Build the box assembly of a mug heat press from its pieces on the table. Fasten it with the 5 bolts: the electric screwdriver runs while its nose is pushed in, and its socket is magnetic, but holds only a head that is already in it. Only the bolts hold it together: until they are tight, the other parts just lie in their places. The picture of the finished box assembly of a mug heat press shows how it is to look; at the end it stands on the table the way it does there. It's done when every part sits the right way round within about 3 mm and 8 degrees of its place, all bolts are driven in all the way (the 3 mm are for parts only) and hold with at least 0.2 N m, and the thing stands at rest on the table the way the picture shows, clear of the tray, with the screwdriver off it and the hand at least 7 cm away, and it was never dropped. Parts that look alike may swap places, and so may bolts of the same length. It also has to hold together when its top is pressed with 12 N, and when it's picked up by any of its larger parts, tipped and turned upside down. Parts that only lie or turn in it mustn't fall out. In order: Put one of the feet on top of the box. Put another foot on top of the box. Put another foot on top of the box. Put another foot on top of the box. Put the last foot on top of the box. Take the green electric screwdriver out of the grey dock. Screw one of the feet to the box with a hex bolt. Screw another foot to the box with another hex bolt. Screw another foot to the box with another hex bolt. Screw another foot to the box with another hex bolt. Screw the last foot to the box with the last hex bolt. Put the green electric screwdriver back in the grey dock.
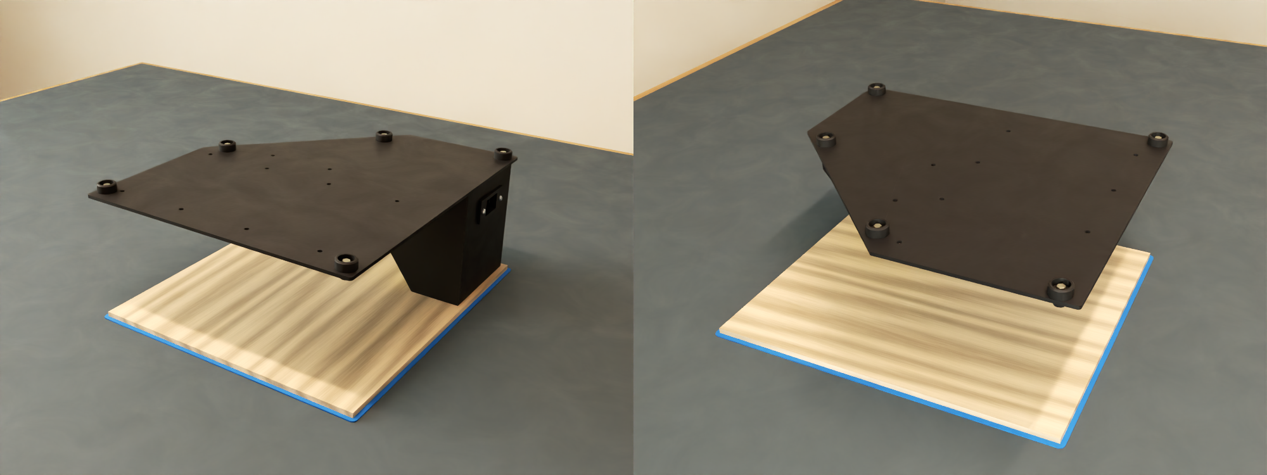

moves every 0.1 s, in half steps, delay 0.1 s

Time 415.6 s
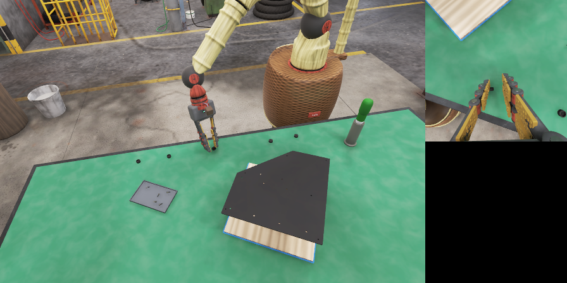C545 R489680431513596476412499452028e546548493

R501504494533498518500
R503506495531498519500
R501510498524500515500
R499512502518500510500
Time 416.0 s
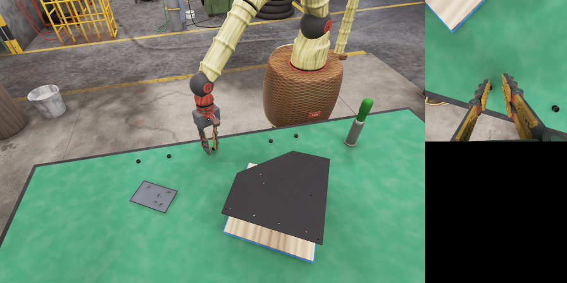C545 R490682429501600496413499451028e550548486

R495510509509500505500
R496506511
R496500516
R496498516
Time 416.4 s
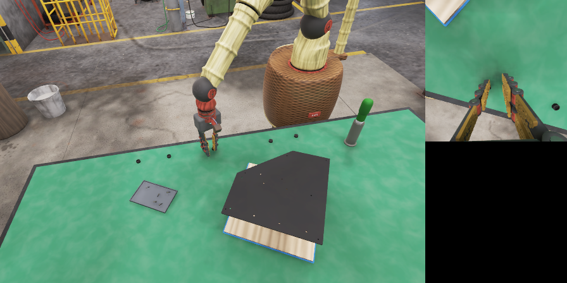C545 R488684431499600499413499451028e549550485

R496498511
R498498508
hold
R503496504
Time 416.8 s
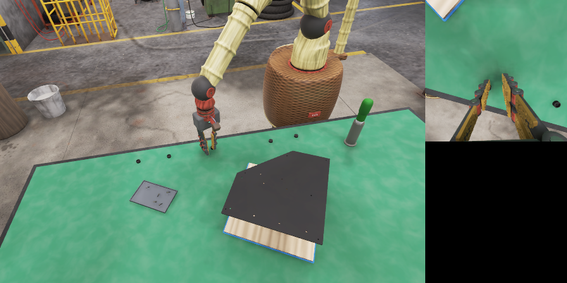C545 R487684432499600499413499451028e549550485

hold
hold
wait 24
R503496506
R506496515e503506504
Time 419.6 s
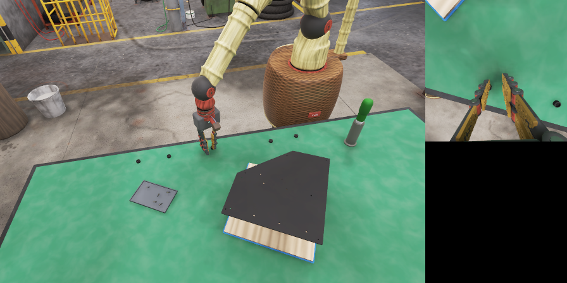C545 R488684433499600499413499451028e549549485

R510496524
R515496531
R513498526
R510506519
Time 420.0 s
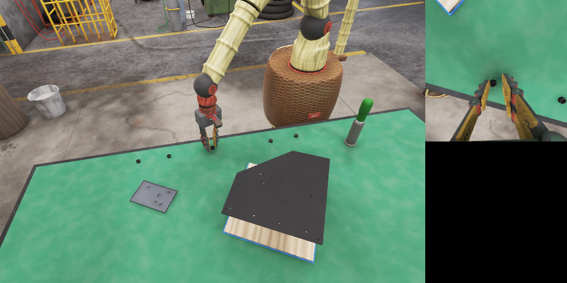C545 R490684437499600499413498451028e551548488

R504512509
R501510503
R502506501
hold
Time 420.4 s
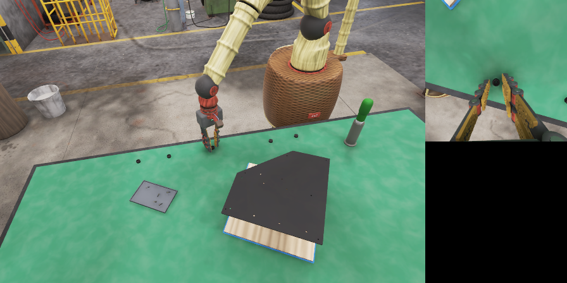C545 R490687438499600500413499451028e550549488

R501494503500500500484
hold
hold
hold
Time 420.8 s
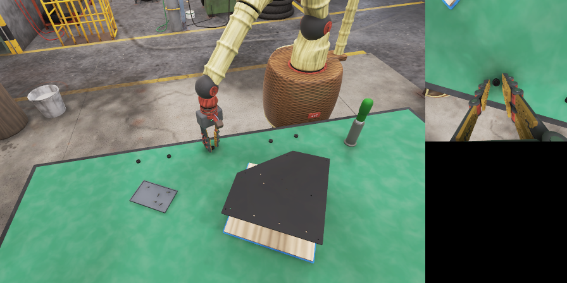C545 R490687438499600500413499451028e550549488

hold
hold
hold
hold
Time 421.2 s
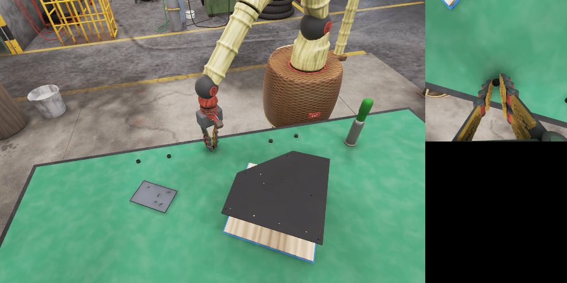C545 R490687438499600500413499451016e550549488

R502496501500500500495
hold
hold
hold
hold
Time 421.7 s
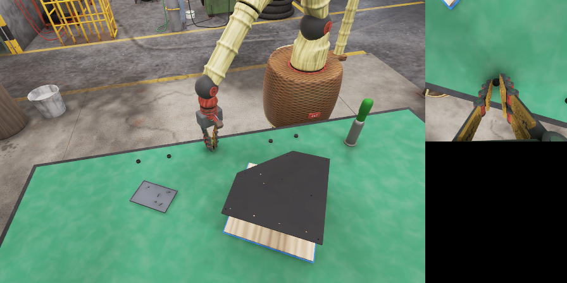C545 R490687438499600500413499451015e550549488

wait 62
R501490503
R504478500
R510462494499498502500
R521450486500494500500
R536438476500490500500
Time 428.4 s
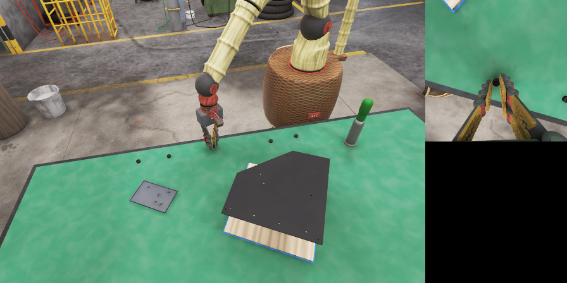C545 R491682437498600499413498450015e553545489

R549432468501488498500
R560426462500486500500
R565426460501486498500
R565424460501484498500
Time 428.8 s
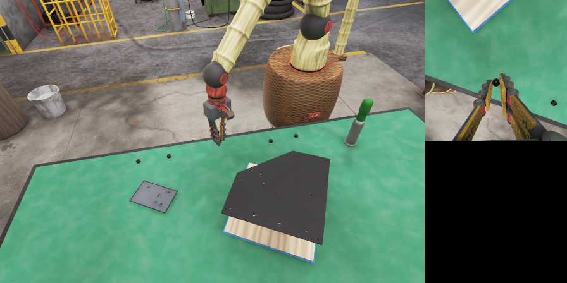C545 R501669430498600500418498443015e562537489

R566426458501484498500
R566426458500484500500
R570430459501484498500
R573442453499482497500
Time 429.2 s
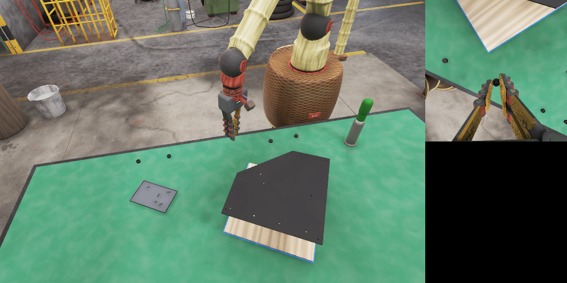C545 R515655422498600500425498434015e572530490

R578458449499482497500
R583474443501480498500
R587484440500480500500
R591494442500478500500
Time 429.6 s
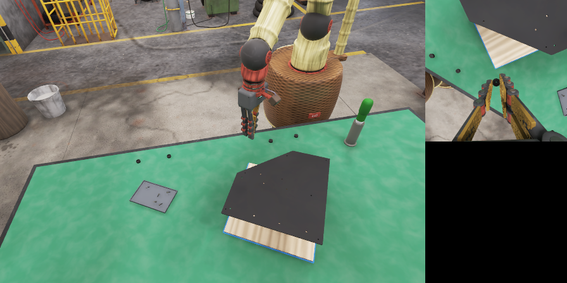C545 R530647411498600500434499425015e579528487

R590502447498480499500
R585508448499480497500
R573514453499482497500
R558520465498486499500
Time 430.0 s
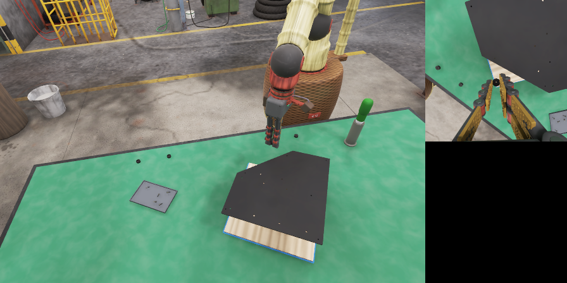C545 R548648399498600500446499416015e585529481

R540520476498490499500
R522516489
R508508498
R503504504
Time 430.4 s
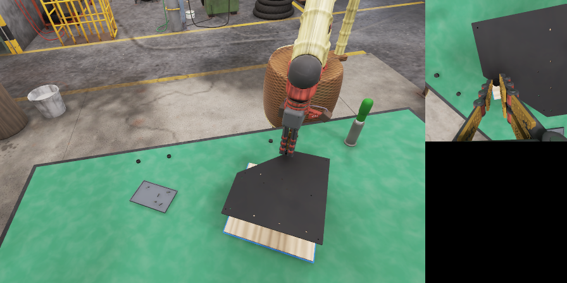C545 R555653395499600500451499413015e586531478

hold
hold
hold
hold
hold
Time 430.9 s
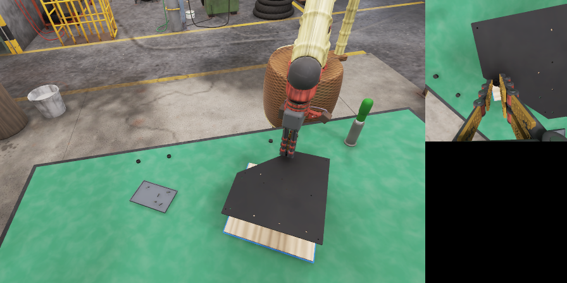C545 R555653395499600500451499413015e586531478

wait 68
R502498501
R500500500
R499504502
R500508504
R502506505
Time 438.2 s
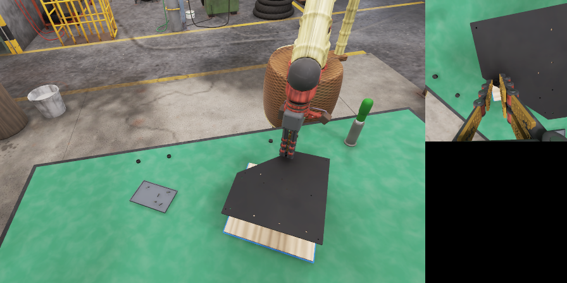C545 R555654395499600500451499413015e586532477

R503502504499500502514
R502498501499500502510
R502498501500500500500
hold
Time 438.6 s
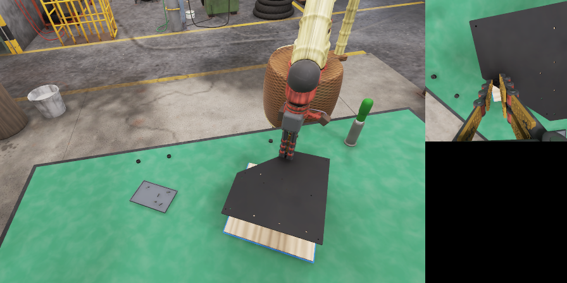C545 R555655395498600500451499413015e586532477

hold
hold
hold
hold
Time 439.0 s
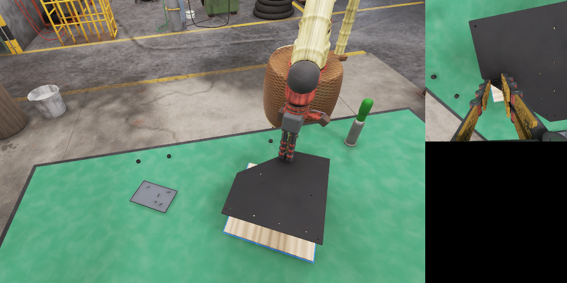C545 R555656395499600500451499413026e586532477

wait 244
R501494503
R501490503
R502482505
R500474516500502500500
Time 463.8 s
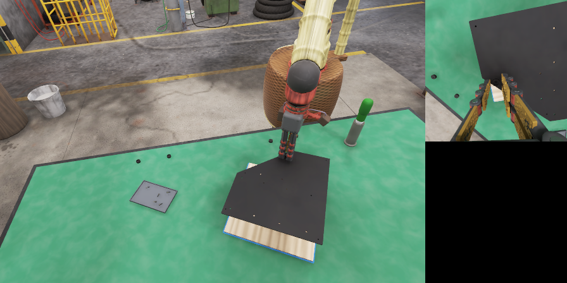C545 R555655395499600500451499413026e586531478

R501468532500504500505
R502468558500508500500
R504478580500512500500
R502498592500514500500e511482559
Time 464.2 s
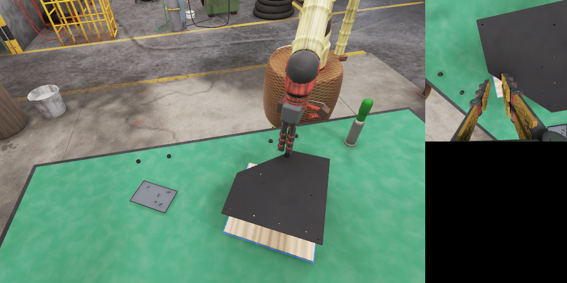C545 R555650403499600500447499415026e588525487

R499522593500516500505
R499550590503514499500
R497562580502512501500
R500576575502512501500
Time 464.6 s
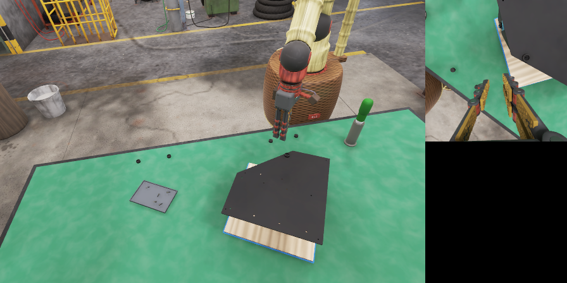C545 R554656421499600499439499421031e589525496

R503580570502512501500
R503580570500510500500
R503578565500510500503
R503568557500508500503
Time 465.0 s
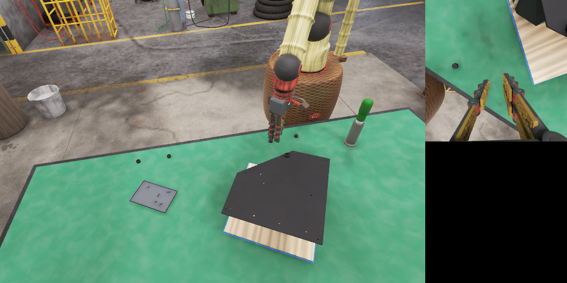C545 R554673435499600500433499426031e587528496

R502556542500506500503
R501536523499504502503
R503522511499502502497
hold
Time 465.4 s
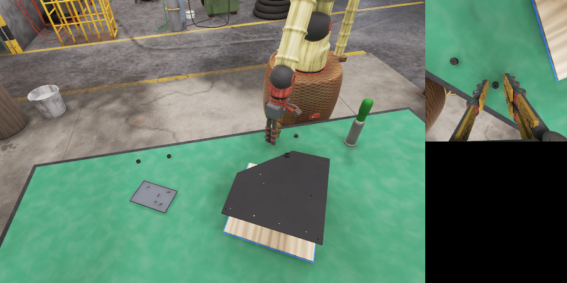C545 R555684442499600500430499429034e585532495

hold
hold
hold
hold
hold
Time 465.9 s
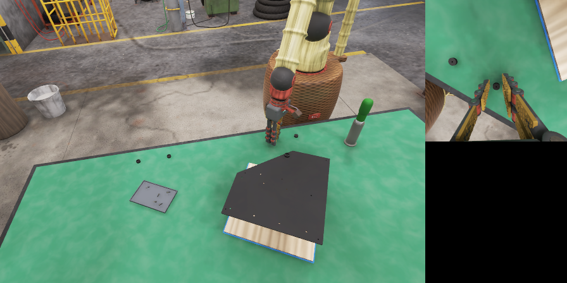C545 R555684442499600500430499429028e585532495

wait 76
R501498503
R501502503
R501506503
R501510503
R501510503
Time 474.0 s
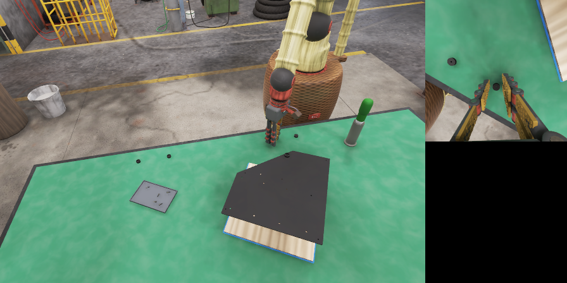C545 R555686442499600500430499429028e584533494

hold
R501500503500500500500
R501496503500500500485
hold
hold
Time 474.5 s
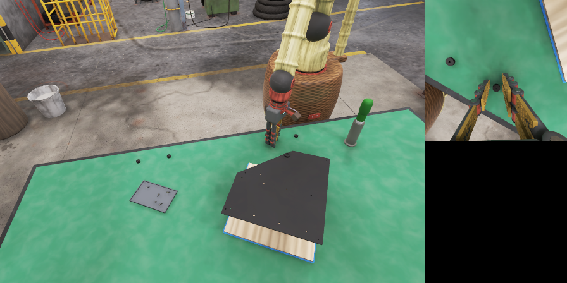C545 R555687442499600500430499429028e584533493

hold
hold
hold
hold
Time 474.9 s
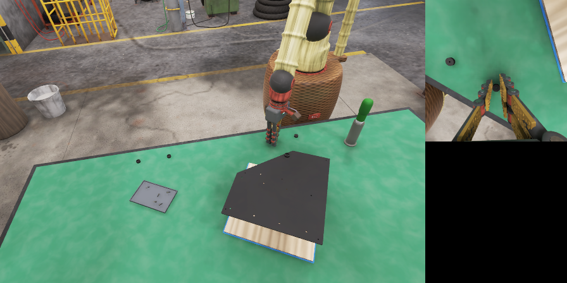C545 R555687442499600500430499429016e584533493

R502498501500500500495
hold
hold
hold
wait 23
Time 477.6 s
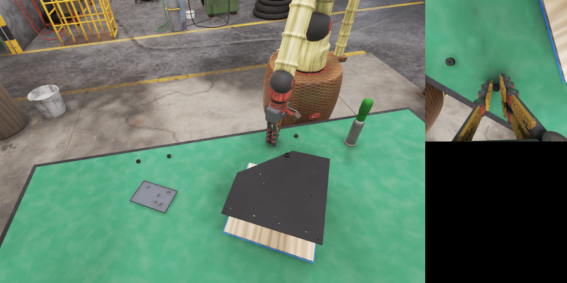C545 R555687442499600500430499429016e584533493

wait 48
R501494503
R502490501
R501486503496500495500
R501486503491500491500
R499486506485500482500
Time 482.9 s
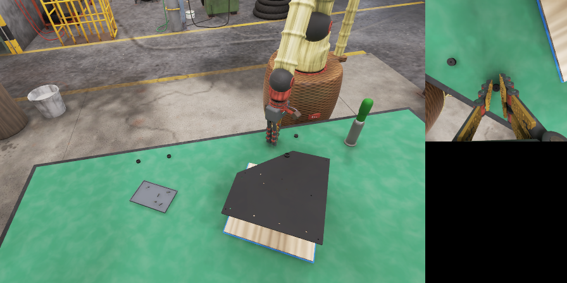C545 R555685442502600497430499429016e583532495

R496488507478500477500
R496490507473500474500
R496494507472500471500
R494494506471500470500
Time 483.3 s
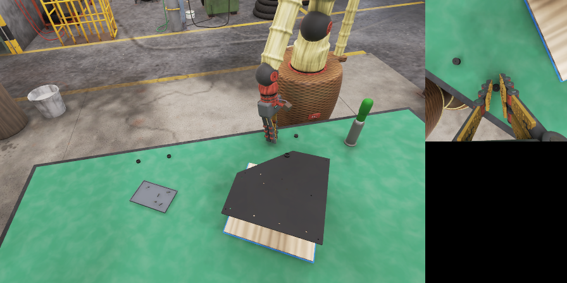C545 R554684444519597482430500429016e579534502

R494494506471500470500
R496494507470500472500
R497494505471500473500
R496496507472500471500
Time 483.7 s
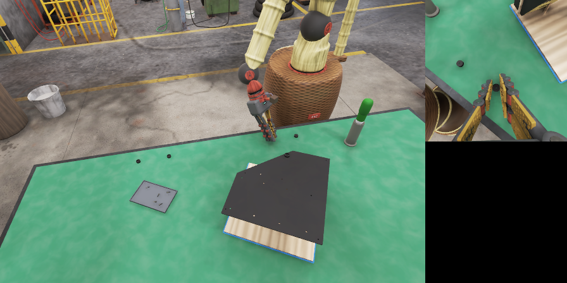C545 R552684445537585463430500428016e571540506

R496496507472500471500
R496496507471500470500
R499498506471500470500
R498500508471500470500
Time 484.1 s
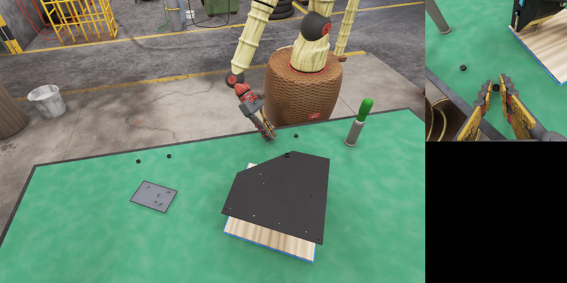C545 R551684446553567449431500428016e560549508

R498500508472502471500
R496500507472502471500
R496500507472500471500
R499502506475500475500
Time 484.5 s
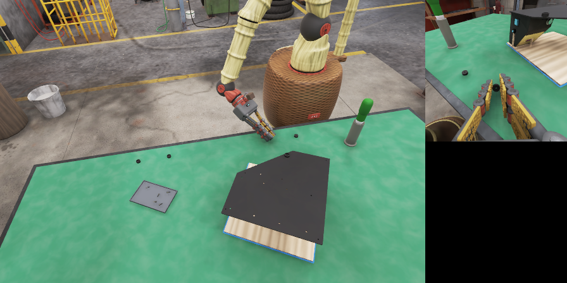C545 R550684447564544437430500428016e548562508

R500502504481500481500
R501502503487500486500
R503502504
R503500504497500496500
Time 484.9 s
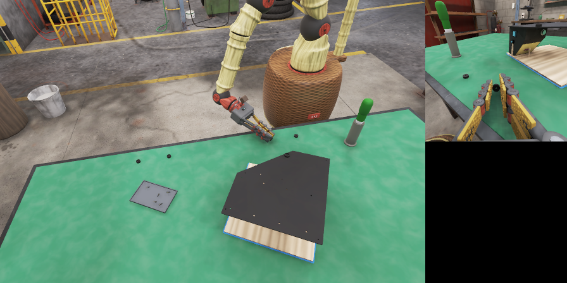C545 R549686447569530434430500428016e542571508

hold
hold
hold
hold
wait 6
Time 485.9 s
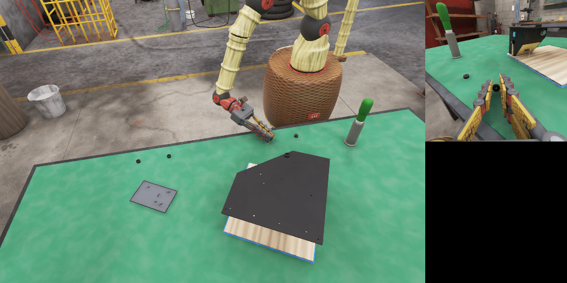C545 R550686448569530434430501428016e542571508

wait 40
R502498501
R501500503
R501502503
R501500503500500500514
R502498501500500500511
hold
